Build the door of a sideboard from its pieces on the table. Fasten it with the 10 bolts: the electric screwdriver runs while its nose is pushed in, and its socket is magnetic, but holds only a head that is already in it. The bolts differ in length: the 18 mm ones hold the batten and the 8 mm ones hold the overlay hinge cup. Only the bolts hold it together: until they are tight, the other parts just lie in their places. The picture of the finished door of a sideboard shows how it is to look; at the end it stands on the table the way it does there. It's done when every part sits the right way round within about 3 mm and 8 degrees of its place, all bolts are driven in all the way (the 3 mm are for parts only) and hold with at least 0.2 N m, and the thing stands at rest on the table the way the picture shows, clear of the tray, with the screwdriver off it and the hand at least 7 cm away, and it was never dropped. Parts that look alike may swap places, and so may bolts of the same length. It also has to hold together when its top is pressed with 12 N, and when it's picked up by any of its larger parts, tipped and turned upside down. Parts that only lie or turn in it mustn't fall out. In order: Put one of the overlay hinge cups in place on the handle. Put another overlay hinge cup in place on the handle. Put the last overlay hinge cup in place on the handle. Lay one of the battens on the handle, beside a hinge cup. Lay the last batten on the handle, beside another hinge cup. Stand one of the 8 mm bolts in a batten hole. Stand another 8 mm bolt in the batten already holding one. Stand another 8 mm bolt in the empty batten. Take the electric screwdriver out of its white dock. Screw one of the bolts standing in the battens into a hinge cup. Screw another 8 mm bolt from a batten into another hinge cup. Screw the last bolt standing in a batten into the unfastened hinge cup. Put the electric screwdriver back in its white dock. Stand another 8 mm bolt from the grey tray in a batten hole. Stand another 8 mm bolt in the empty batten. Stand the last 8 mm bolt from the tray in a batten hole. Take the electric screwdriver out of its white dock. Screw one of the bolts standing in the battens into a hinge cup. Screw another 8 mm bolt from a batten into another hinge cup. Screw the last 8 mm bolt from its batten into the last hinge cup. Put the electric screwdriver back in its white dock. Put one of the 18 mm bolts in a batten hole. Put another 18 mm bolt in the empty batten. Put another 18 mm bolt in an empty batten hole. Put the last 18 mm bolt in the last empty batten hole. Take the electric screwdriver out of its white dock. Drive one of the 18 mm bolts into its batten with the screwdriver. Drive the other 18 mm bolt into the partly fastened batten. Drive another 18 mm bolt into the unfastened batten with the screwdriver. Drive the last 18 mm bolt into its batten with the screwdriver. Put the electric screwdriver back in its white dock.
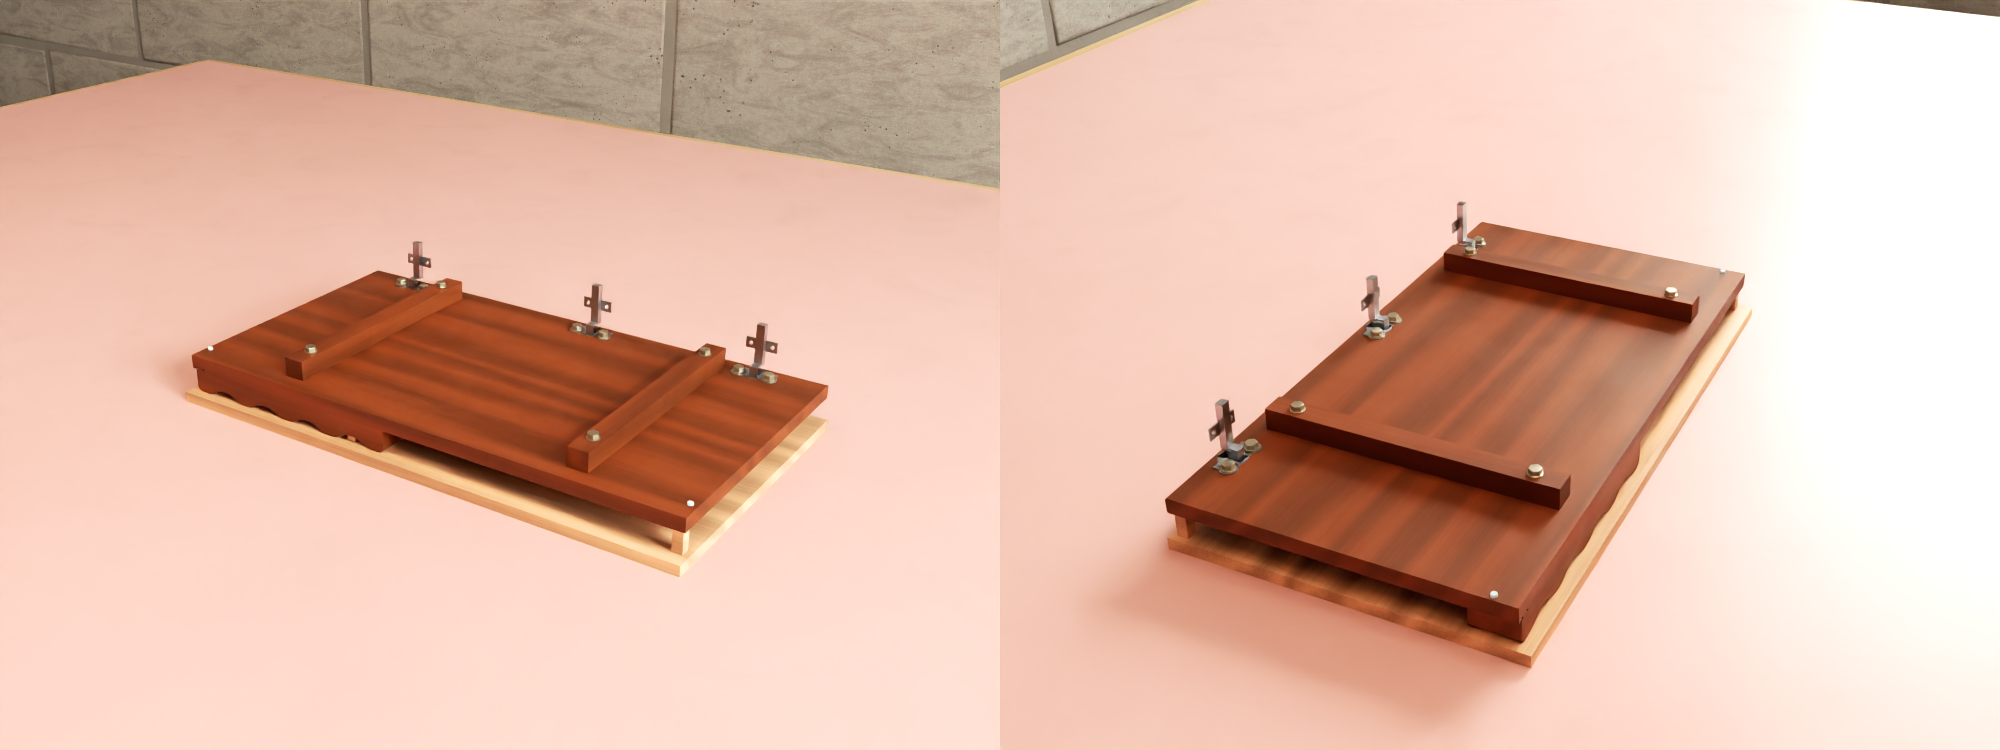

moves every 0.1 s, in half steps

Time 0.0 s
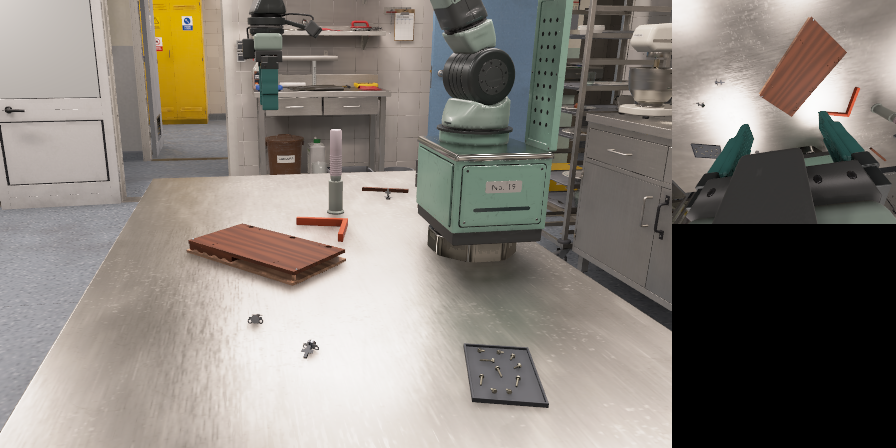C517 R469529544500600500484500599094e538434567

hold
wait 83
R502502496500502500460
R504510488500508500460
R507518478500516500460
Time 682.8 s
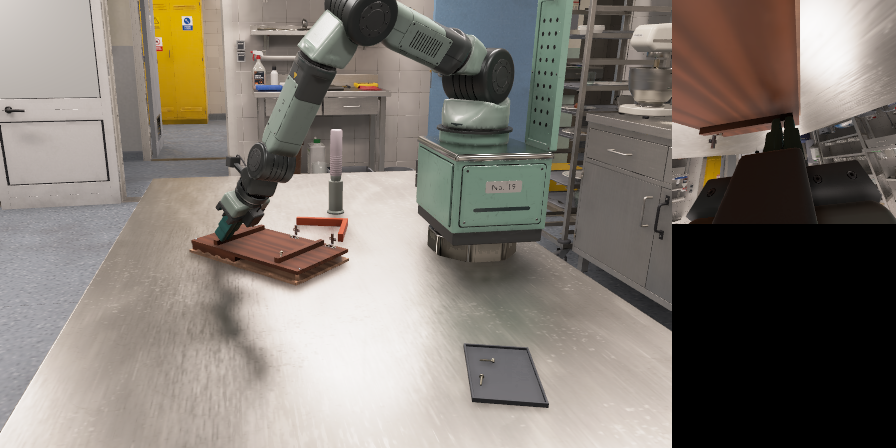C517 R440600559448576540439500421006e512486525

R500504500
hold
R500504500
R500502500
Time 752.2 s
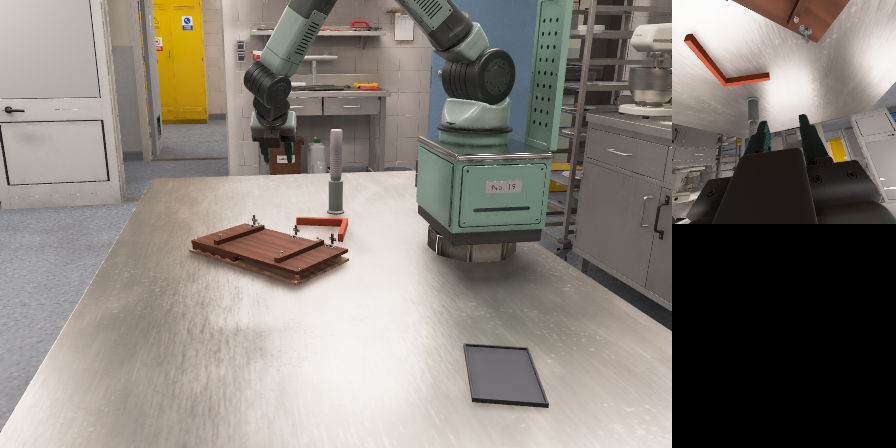C517 R469563596504576565400500507049e516454551

R517482517498540500500
R517482517498540500500
R515484519498538500500
R517484519498540500500
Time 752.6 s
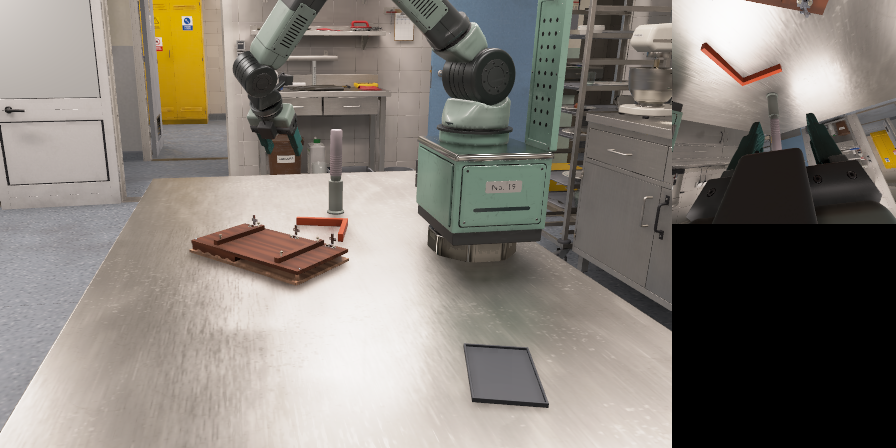C517 R472560600522577560406500534062e514454556

R517484517498540500500
R515484517498540500500
R515486517498538500500
R517486519498540502500
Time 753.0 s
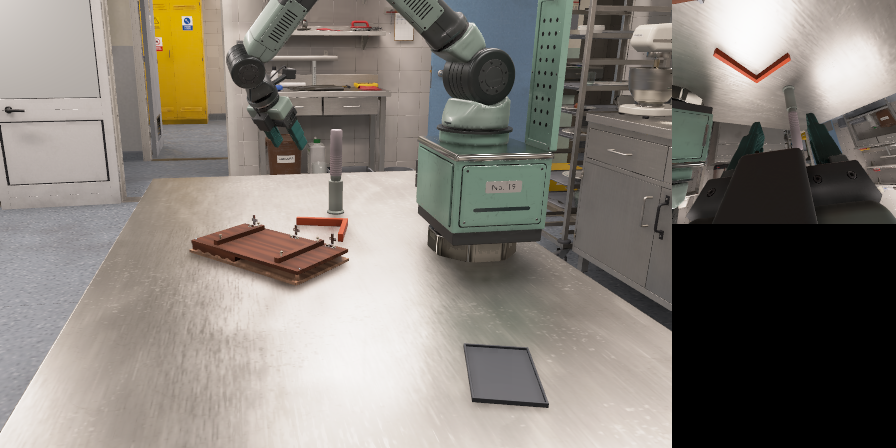C517 R476557603537578550420500559062e512455561

R517486519498540502500
R517486517498540502500
R515488517498538502500
R517488519498540504500
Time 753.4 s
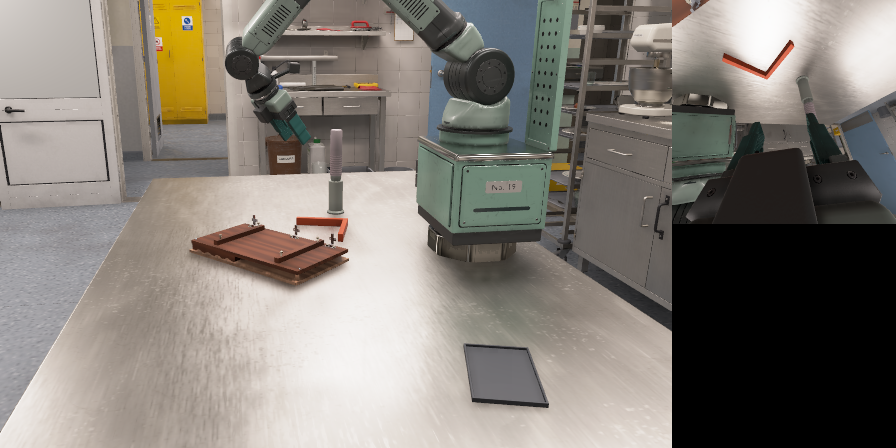C517 R479554607548580537439500579062e511455567

R517488519498540504500
R517488521498540504500
R515490521496538506500
R517490523496540506500e501494526
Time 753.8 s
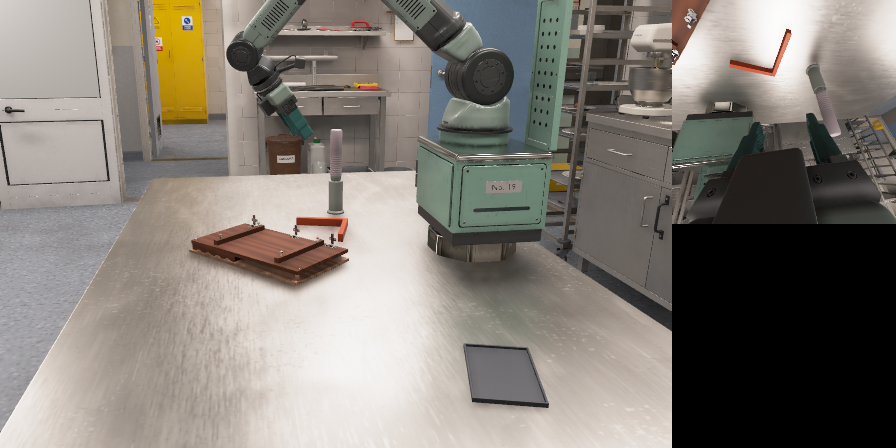C517 R482552611553582521464500593062e511454573

R517490523498540506500
R517490525498540508500
R517490527498538508500
R517490529500538510500
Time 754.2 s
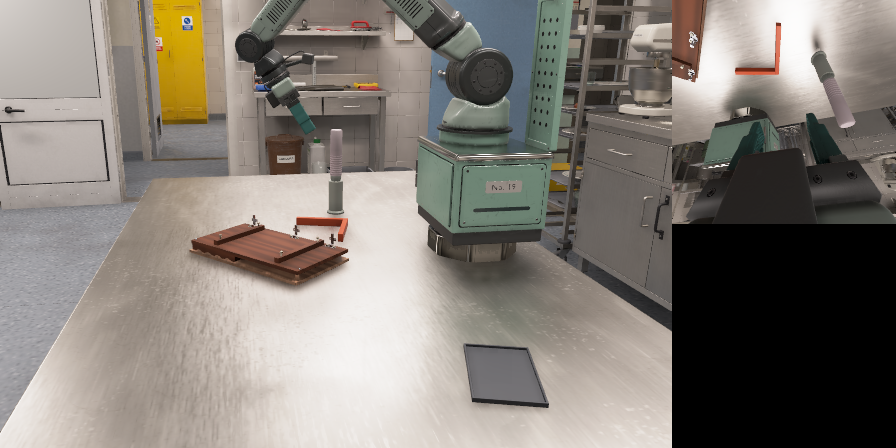C517 R486550616552585505491500600062e512452578

R517492529500538510500
R517492533500538512500
R519492537501538514500
R519494541503536516500
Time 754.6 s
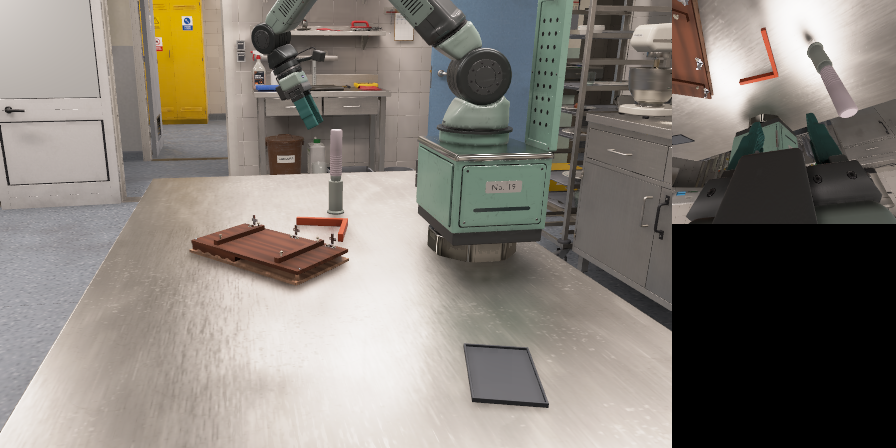C517 R490548623544590492518500598062e515449585

R518496543505534518500
R522496547505532520500
R524496553507530524500
R526500559511526526500
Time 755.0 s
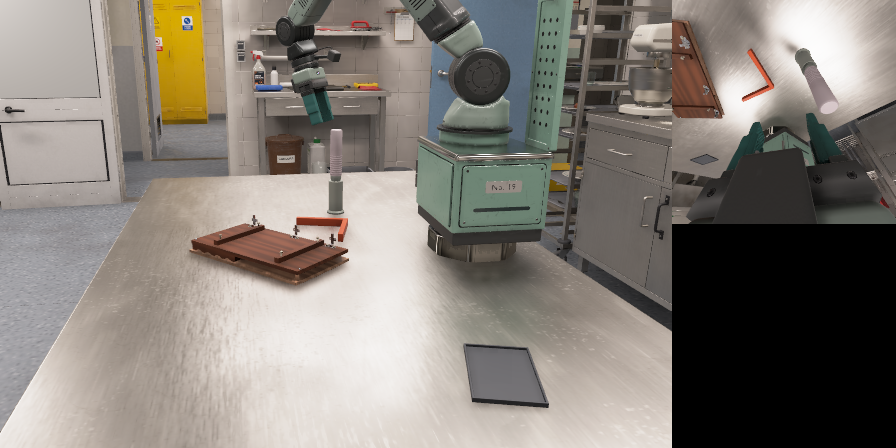C517 R494547633527596488540500592062e521444590

R528502563515522529500
R526506561515516529500
R522508555515510527500
R518514545513506523500
